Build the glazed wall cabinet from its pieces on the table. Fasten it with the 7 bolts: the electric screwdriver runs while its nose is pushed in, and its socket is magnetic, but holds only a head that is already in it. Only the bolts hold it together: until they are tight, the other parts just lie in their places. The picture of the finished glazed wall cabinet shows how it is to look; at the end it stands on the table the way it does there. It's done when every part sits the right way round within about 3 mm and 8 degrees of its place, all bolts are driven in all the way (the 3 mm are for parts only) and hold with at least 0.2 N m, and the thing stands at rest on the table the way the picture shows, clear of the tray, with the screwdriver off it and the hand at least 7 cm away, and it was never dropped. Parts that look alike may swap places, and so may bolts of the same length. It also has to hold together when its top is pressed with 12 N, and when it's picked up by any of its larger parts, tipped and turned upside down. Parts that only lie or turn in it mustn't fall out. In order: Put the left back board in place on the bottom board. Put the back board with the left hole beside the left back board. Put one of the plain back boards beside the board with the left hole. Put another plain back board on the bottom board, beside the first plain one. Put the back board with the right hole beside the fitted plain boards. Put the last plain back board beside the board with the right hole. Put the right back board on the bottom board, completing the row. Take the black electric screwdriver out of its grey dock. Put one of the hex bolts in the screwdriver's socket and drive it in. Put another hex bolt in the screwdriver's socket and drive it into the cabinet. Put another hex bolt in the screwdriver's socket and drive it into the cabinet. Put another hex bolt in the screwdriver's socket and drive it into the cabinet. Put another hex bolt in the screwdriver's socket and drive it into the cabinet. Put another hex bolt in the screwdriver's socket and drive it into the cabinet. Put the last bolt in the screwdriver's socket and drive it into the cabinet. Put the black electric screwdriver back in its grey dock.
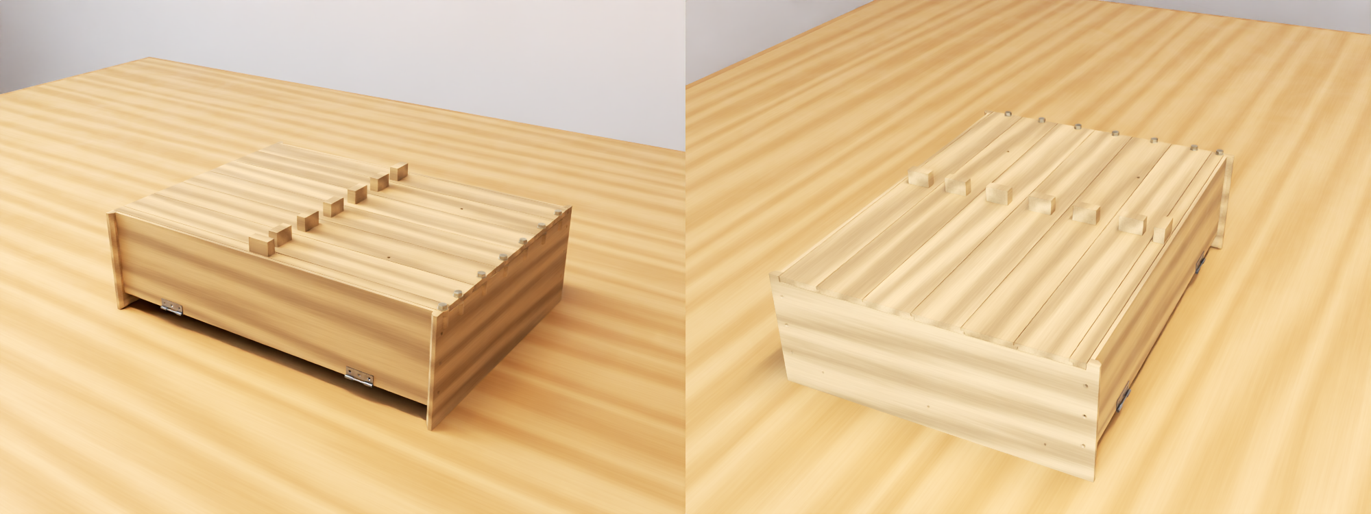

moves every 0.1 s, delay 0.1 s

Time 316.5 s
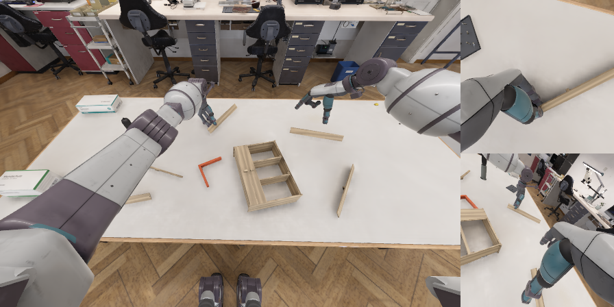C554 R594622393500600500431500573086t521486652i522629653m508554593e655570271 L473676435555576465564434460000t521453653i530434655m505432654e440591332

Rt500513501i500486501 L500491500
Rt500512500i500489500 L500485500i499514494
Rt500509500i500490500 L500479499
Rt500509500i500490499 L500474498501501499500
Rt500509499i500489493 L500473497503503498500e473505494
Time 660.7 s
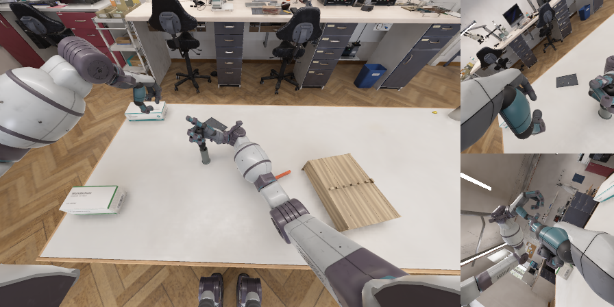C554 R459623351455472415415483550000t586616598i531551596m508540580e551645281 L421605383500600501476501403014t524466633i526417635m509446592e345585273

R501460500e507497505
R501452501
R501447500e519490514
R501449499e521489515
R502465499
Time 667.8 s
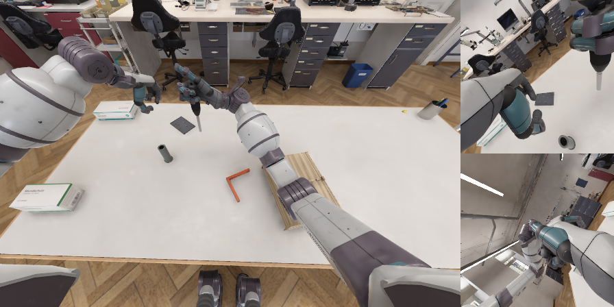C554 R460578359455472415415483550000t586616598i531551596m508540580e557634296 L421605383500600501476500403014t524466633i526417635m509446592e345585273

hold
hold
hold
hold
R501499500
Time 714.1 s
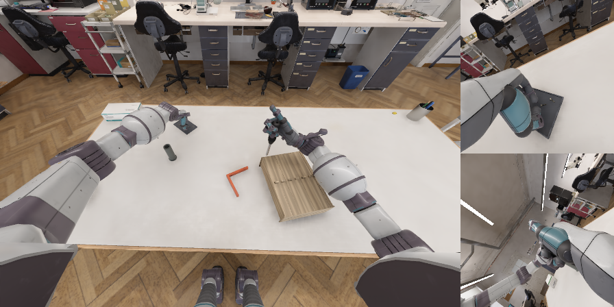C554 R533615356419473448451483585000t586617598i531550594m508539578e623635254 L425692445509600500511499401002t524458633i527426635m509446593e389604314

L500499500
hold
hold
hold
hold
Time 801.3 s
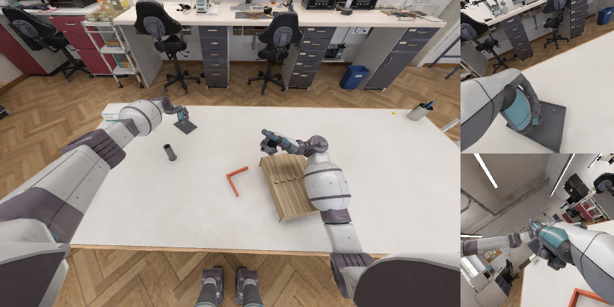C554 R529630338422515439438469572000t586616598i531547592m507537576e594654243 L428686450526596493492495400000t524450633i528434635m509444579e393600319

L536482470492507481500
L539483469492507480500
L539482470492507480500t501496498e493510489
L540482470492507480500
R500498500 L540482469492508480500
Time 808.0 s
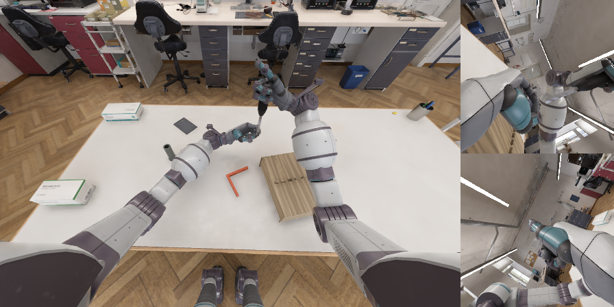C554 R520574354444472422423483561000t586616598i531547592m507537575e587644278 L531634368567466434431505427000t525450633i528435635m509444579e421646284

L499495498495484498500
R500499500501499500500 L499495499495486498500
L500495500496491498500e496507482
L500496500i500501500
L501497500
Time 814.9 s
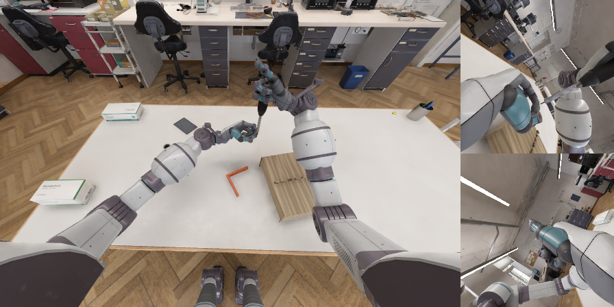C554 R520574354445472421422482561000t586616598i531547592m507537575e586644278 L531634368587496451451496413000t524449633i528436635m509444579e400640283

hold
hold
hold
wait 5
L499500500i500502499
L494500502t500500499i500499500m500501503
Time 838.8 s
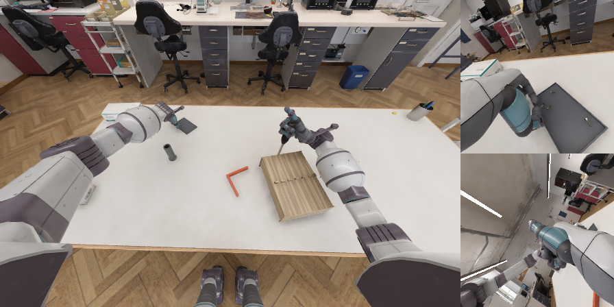C554 R552618357430471434436483575000t586616598i531547591m507537575e614639260 L407691448515598509558498419002t524458633i527425636m509446593e386599315

R500501500
hold
hold
hold
hold
hold
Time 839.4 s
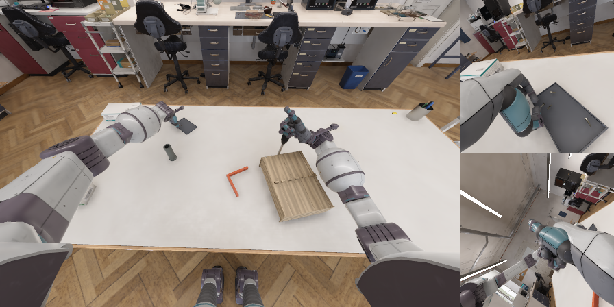C554 R552618357430471434436483575000t586616598i531547591m507537575e614639261 L407692448515598509558498418002t524458633i527425636m509446593e387599315

hold
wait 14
R500501500
R500503500500500501500
hold
R500503500499500501500
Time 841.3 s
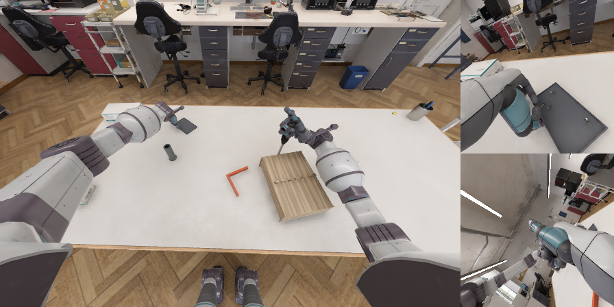C554 R552619357430471434436482575000t586616598i531547591m507537575e614639261 L407692448515598509558498419002t524458633i527425636m509446593e387599315

R500502500
R500503500
R500503500499500501500
hold
R500503501498500502500
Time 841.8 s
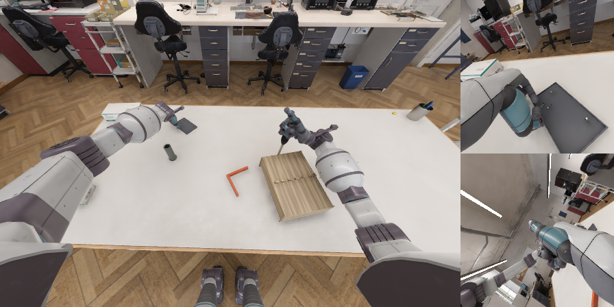C554 R552619357430471434437482575000t586616598i531547591m507537575e614639260 L408692448515598509558498418002t524458633i527425636m509446593e387599315

hold
R500503501
R500503500
hold
hold
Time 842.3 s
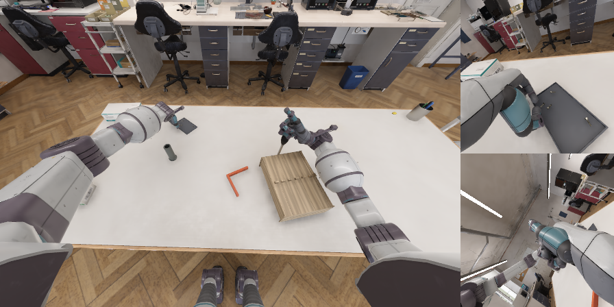C554 R552619357430471434437482575000t586616598i531547591m507537575e614639261 L408692448515598509558498418002t524458633i527425636m509446593e387599315

hold
R500503501
hold
hold
hold
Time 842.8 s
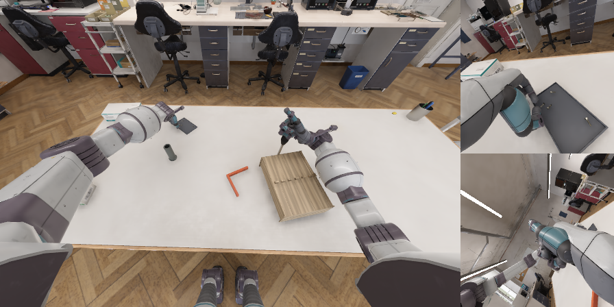C554 R552619357430471434437482575000t586616598i531547591m507537575e614639261 L408692448515598509558498418002t524458633i527425636m509446593e387599315

R500503501
hold
hold
R500503500
hold
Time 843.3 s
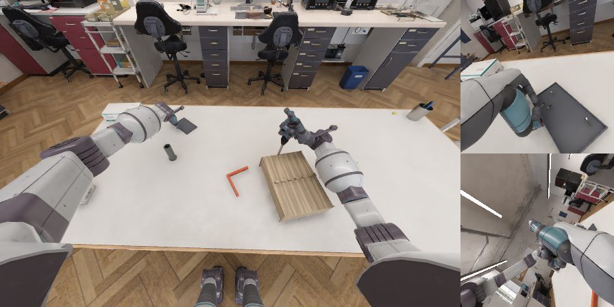C554 R552619357430471434437482575000t586616598i531547591m507537575e614639261 L408692448515598509558498418002t524458633i527425636m509446593e387599315

R500504500
hold
R500503501
hold
R500503501
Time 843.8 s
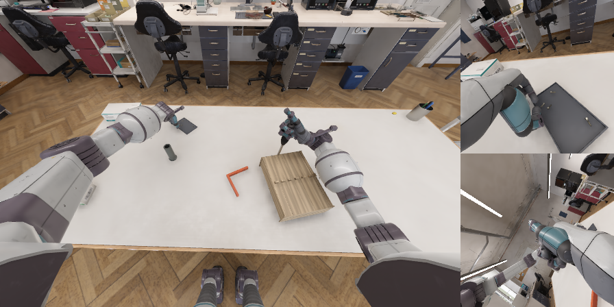C554 R552620357430471434437482575000t586616598i531547591m507537575e614639261 L408692448515598509558498418002t524458633i527425636m509446593e387599315

hold
hold
hold
R500504501
hold
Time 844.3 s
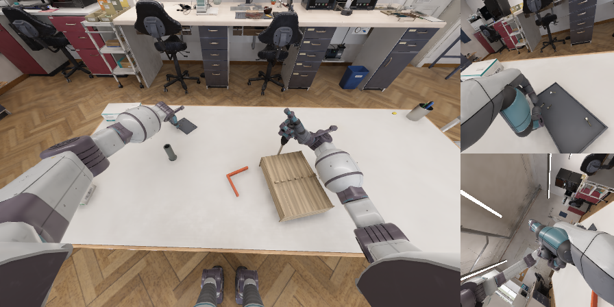C554 R552620357430471434437482575000t586616598i531547591m507537575e614639261 L408692448515598509558498418002t524458633i527425636m509446593e387599315

hold
hold
hold
hold
hold
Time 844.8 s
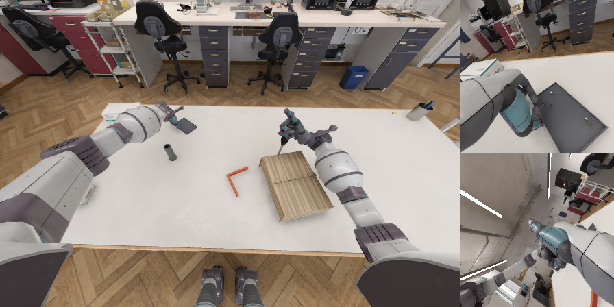C554 R552620357430471434437482575000t586616598i531547591m507537575e614639261 L408692448515598509558498418002t524458633i527425636m509446593e387599315

hold
hold
R500504500
hold
hold
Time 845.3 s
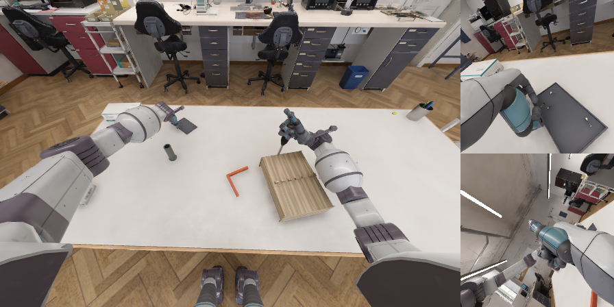C554 R552620357430471434437482575000t586616598i531547591m507537575e614639261 L408691448515598509558498419002t524458633i527425636m509446593e387599315

hold
hold
hold
hold
hold
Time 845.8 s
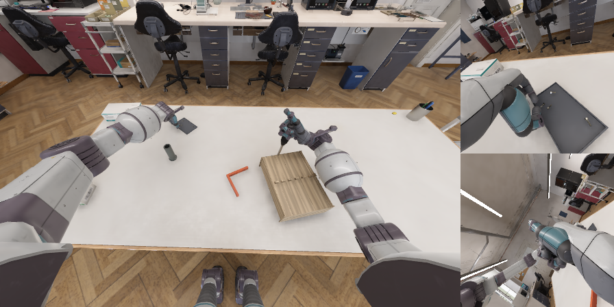C554 R552620357430471434436482575000t587616598i531546591m507537575e614639261 L408692448515598509558498418002t524458633i527425636m509446593e387599315

hold
hold
Re417543499
R499502500499500501500
R496502496501500499500
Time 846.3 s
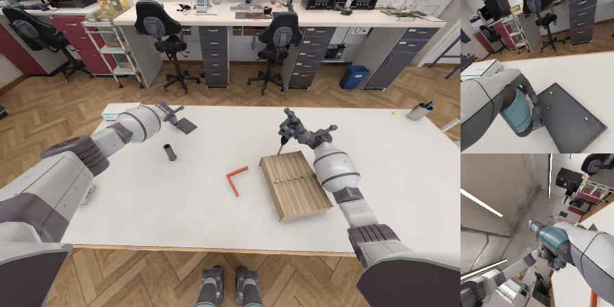C554 R552620357430472434436481575000t587616598i531546591m507537575e599647261 L407691448515598509558499418002t524458633i527425636m509446593e386599315

R493501489505500496500
R491504480512499494500
R488512472516500493500
R485516469518500491500
R483518470518500490500
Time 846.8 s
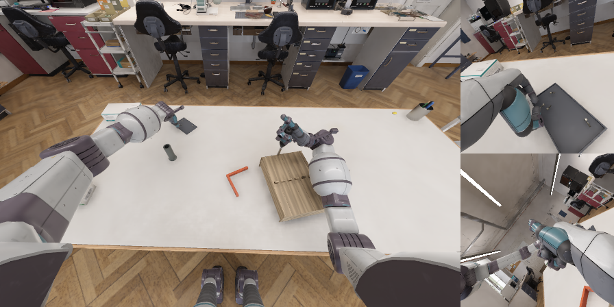C554 R546624346428493431434475571000t587616598i531546591m507537575e594651255 L407691448515598509558499418002t524458633i527425636m509446593e386599315

R484520473518500490500
R487518477516500492500
R493510486510500495500
R498500495
R500493500
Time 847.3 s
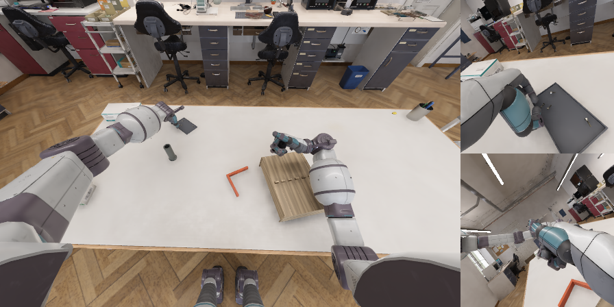C554 R541632337428516432431468565000t586616598i531546591m507537575e595653248 L407691448515598509558499418002t524458633i527425636m509446593e386599315

R500492500
hold
hold
hold
R500499500
hold
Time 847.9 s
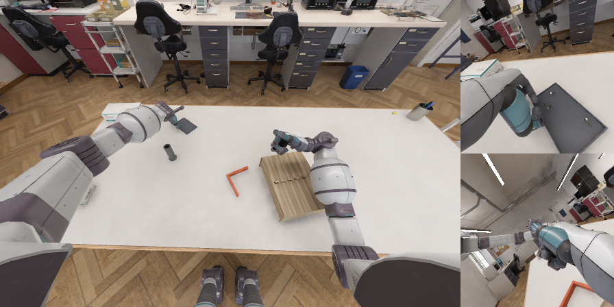C554 R541629337429515432431468565000t586616598i531546591m507537575e596652248 L407692448515598509558498418002t524458633i527425636m509446593e387599315

hold
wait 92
L502500502500499500500
L503501504
L504503505500499500500
L503505504
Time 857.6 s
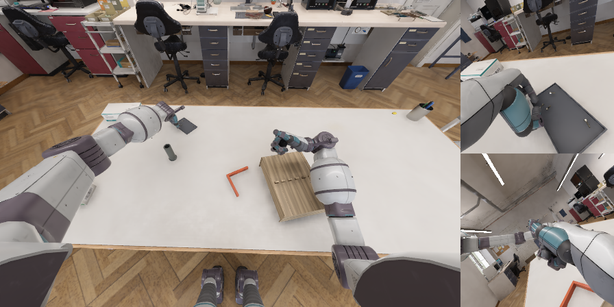C554 R541630337429515432431468565000t586616598i531546591m507537575e596652248 L408692449515598509559498419002t524458633i527425636m509446593e389600316

L502506502
L500507500
L500507499
L501506499
L500503500
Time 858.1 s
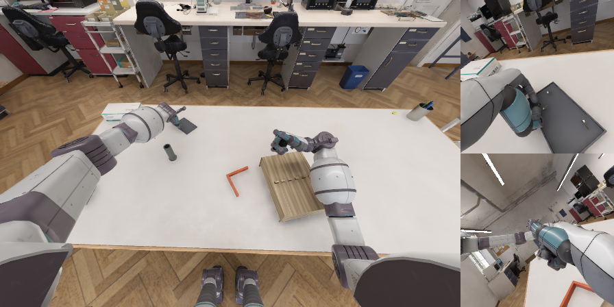C554 R541630337429515432431468565000t586616598i531546591m507537575e596652248 L409695450515598509559498419002t524458633i527426635m509446593e391601317

L500504500i499500500
R500500500
hold
hold
hold
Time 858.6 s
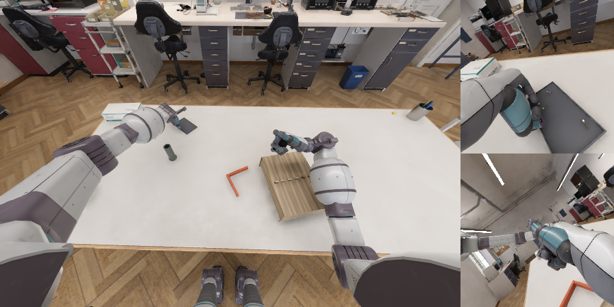C554 R541630337429515432431468565000t586616598i531546591m507537575e596652248 L409695450515598510559499419002t524458633i527426635m509446593e391601317

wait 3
Lt500499500i500501500
Lt500495500i501505500
hold
Lt500496500
Lt500497500i500505500
L500500499t500497500i500504500
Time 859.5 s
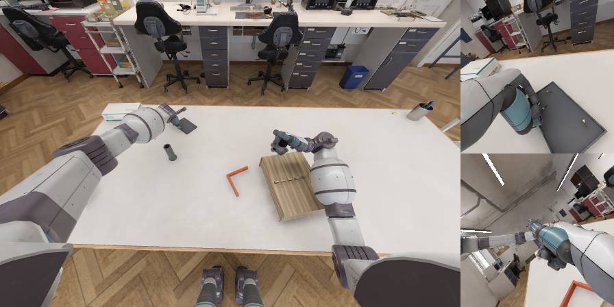C554 R541630337429515432431468565000t586616598i531546591m507537575e596652248 L409695450515598509559499419000t524452633i528431635m509446593e391601317

Li500504501
L499503501t500501500i500500501
L500503501t500499499i500502499m500500499
Lt501496498i501504498m500501496
hold
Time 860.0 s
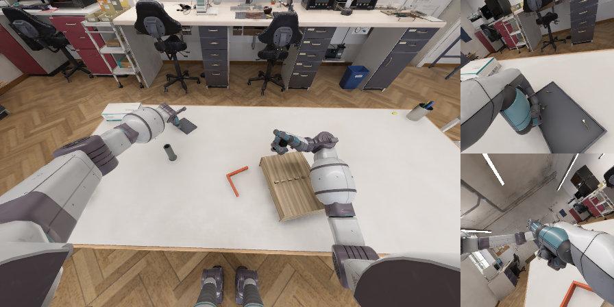C554 R541630337429515432431468565000t586616598i531546591m507537575e596652248 L409695450515598509559499419000t524451632i528434635m509446592e392601317

hold
Lt500498499i500500499
Lt500503500i499495500m500499502
Lt500506501i499492501m500499504
Lt500508501i499491501m500500503
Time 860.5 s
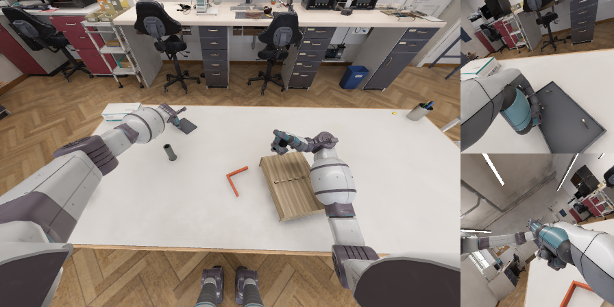C554 R541630337429515432431468565000t586616598i531546591m507537575e596652248 L409696450515598509559498419000t524452632i528432634m509446591e392601317

Lt500507502i499492502m500500502
Lt500506501i499493501
Lt500504501i499494502
Li499495502
L498501499i499496502
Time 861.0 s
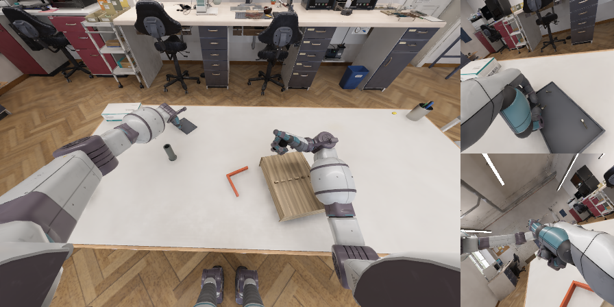C554 R541630337429515432431468565000t586616598i531546591m507537575e596652248 L409695450515598509559499419004t524460633i527425635m509446593e392601317

L499498499t500500501i499497501
L498496499t500496499i500502499m500500499
L499493499t501493498i501505498m500501496
L497492496t500494498
L496494494m500500496
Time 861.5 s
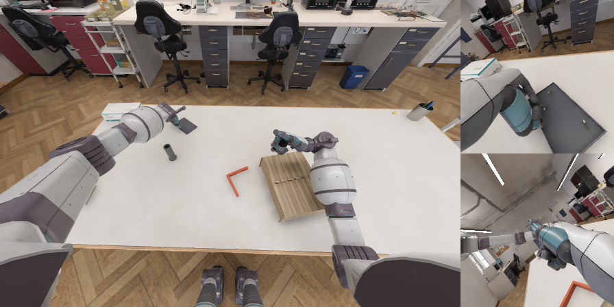C554 R541629337429515432431468565000t586616598i531546591m507537575e596652248 L409693449515598509559499419000t525455632i527427634m509447590e389600316

L495497495t499503501i499499501m500499503
L498499498
hold
hold
hold
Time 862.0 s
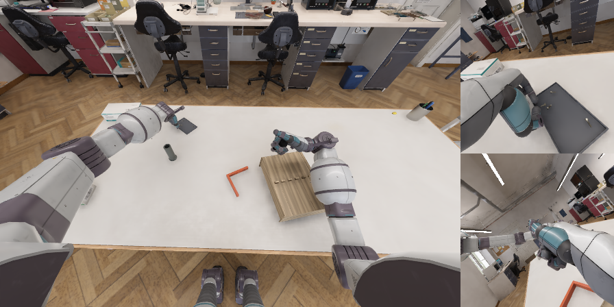C554 R541630337429515432431468565000t586616598i531546591m507537575e596652248 L407692448515598509559498419001t524458633i527426635m509446593e387600315

hold
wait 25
L501500500
L503501503499497500500e505497505
L505502505499495500500
L505503505
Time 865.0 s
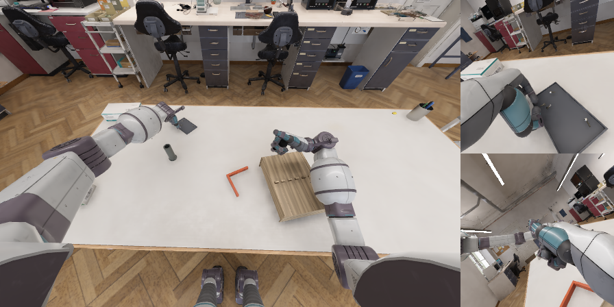C554 R541629337429515432431468565000t586616598i531546591m507537575e596653248 L408692448515598509561498421002t524458633i527426635m509446593e389599317

L503504503
L501504501
L500506499
L500506499
L500505500
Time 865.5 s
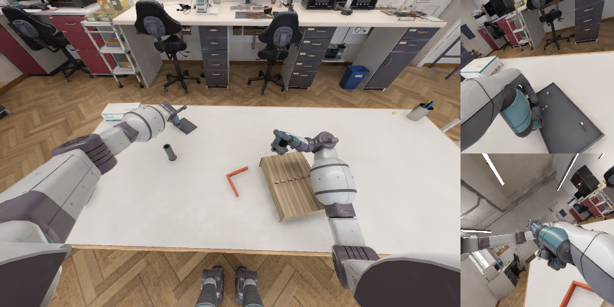C554 R541629337429515432431468565000t586616598i531546591m507537575e596652248 L409694449515599509562498422002t524458633i527426635m509446593e392601318

L501503500
hold
hold
hold
L500503500
hold
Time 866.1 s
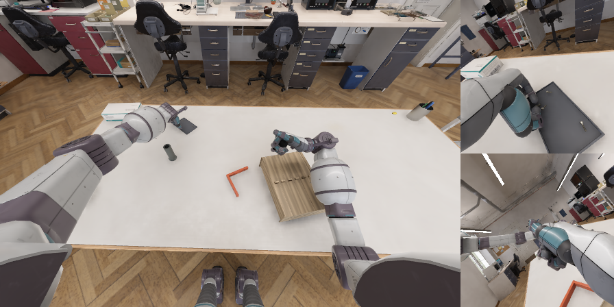C554 R541629337429515432431468565000t586616598i531546591m507537575e596652248 L410695450514599509563498422001t524458633i527426635m509446593e392601318

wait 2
L500503499i500500501
L500504499t500498500i500501500
Lt500495500i500504500
Li500505500
Lt500496500
Lt500497501i500504501
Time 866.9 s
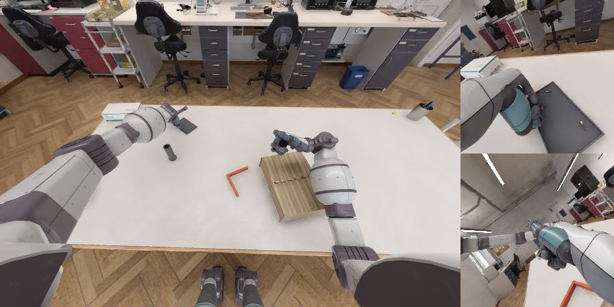C554 R541629337429515432431468565000t586616598i531546591m507537575e596652248 L410695449514599509562498422000t524453633i527430635m509446593e392601318

Li500504501
Lt500497500
Lt500501500i500501500
Lt501498499i501503499m500500498
Lt501496498i501504498m500501496
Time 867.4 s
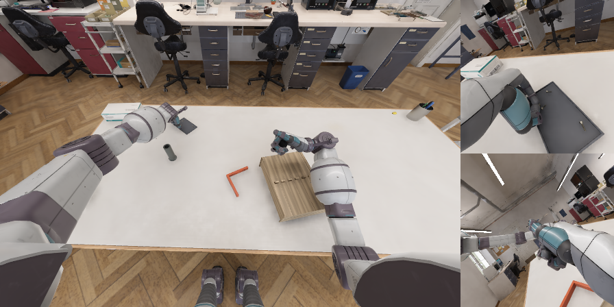C554 R541629337429515432431468565000t586616598i531546591m507537575e596652248 L410695449515599509562498422000t524451633i528434635m509446593e392601318

hold
Lm500500496
Lm500500496
Lm500500496
Lm500500496
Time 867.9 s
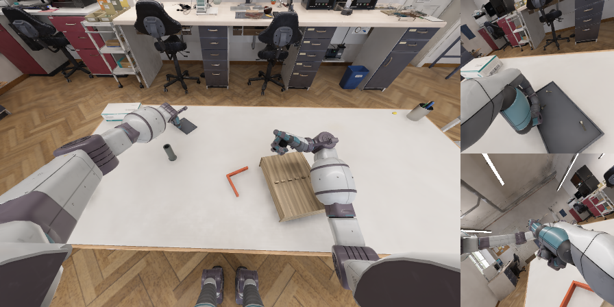C554 R541629337429515432431468565000t586616598i531546591m507537575e596652248 L410695449515599509562498422000t524451633i528435635m509446586e392601318

Lm500500496
Lm500500496
hold
Lm500499498
Lm500499498
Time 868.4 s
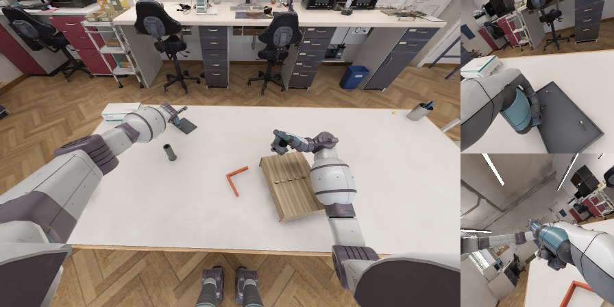C554 R541629337429515432431468565000t586616598i531546591m507537575e596652248 L410695449515599509562498422000t524451633i528435635m509445580e392601318

Lm500498498
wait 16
L499501500
L499498500
L499493500
L499488499500500499500
L503485497500501498500
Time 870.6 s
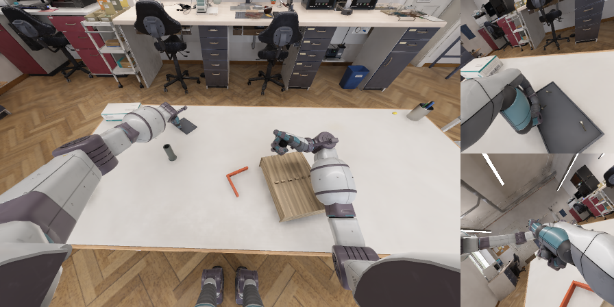C554 R541629337429515432431468565000t586616598i531546591m507537575e596652248 L409693449515599509563498422000t524450633i528434635m509444578e390600317

L509484493500502496500
L517483488499504492500
L523483484499506489500e478494487
L531485480499508485500
L538485477498510483500
